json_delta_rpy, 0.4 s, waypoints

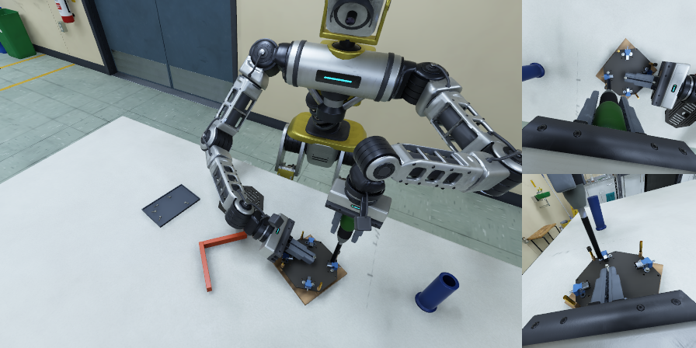R 465 44 36, 5 93 -37, 100 -6 0, 3. L 453 103 160, 2 0 -100, -17 -98 0, 36. Base. Camera 856 24 658, -70 -21 -68, -32 95 4

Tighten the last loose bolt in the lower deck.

{"right": {"position": {"x": -0.1, "y": -0.2, "z": -3.9}, "rotation": {"roll": -0.6, "pitch": 0.2, "yaw": 0.0}, "grip": 0.05}, "left": {"position": {"x": 0.8, "y": -0.7, "z": -5.0}, "rotation": {"roll": 0.1, "pitch": 0.0, "yaw": 0.0}, "grip": 0.24}, "base": {"forward": 0.0, "left": -0.1, "turn_left": 0.0}}
